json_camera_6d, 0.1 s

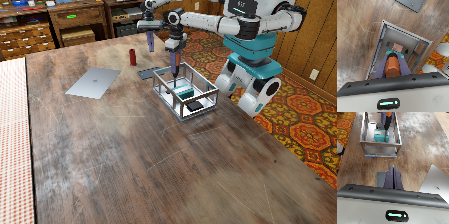R -97 -363 1355, 12 99 -2, -95 11 -29, 2. L 37 -219 1177, 0 76 65, 52 -56 65, 34. Base. Camera 1522, 0 -76 -65
{"right": {"position": [-0.097, -0.363, 1.355], "rotation": [0.289, -0.059, -0.955, -0.949, 0.111, -0.295], "gripper": 0.002}, "left": {"position": [0.037, -0.219, 1.177], "rotation": [-0.857, -0.335, 0.392, 0.516, -0.558, 0.650], "gripper": 0.034}, "base": [0.000, 0.000, 0.000]}

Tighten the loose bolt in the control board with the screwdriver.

{"right": {"position": [-0.097, -0.363, 1.355], "rotation": [0.289, -0.057, -0.956, -0.949, 0.111, -0.294], "gripper": 0.000}, "left": {"position": [0.037, -0.220, 1.176], "rotation": [-0.857, -0.335, 0.392, 0.516, -0.558, 0.650], "gripper": 0.024}, "base": [0.000, 0.000, 0.000]}
